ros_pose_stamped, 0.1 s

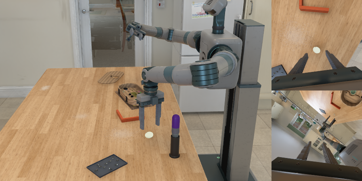R 499 -212 1151, 0 100 0, -87 0 -50, 49. L 455 354 827, 1 3 -100, -88 -47 -2, 79. Base. Camera 562 1777 1562, -3 -93 -36, -100 3 -1
right_pose: {position: {x: 0.4990, y: -0.2125, z: 1.1512}, orientation: {x: -0.612, y: 0.356, z: 0.352, w: 0.612}}
right_gripper: {position: 0.0492}
left_pose: {position: {x: 0.4546, y: 0.3539, z: 0.8266}, orientation: {x: -0.858, y: 0.514, z: 0.002, w: 0.015}}
left_gripper: {position: 0.0789}
base: {forward: 0.0000, left: 0.0000, turn_left: 0.000}

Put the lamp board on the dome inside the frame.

right_pose: {position: {x: 0.4991, y: -0.2127, z: 1.1511}, orientation: {x: -0.612, y: 0.355, z: 0.353, w: 0.612}}
left_pose: {position: {x: 0.4562, y: 0.3539, z: 0.8247}, orientation: {x: -0.795, y: 0.599, z: 0.030, w: 0.093}}
left_gripper: {position: 0.0839}
base: {forward: 0.0002, left: 0.0000, turn_left: 0.000}
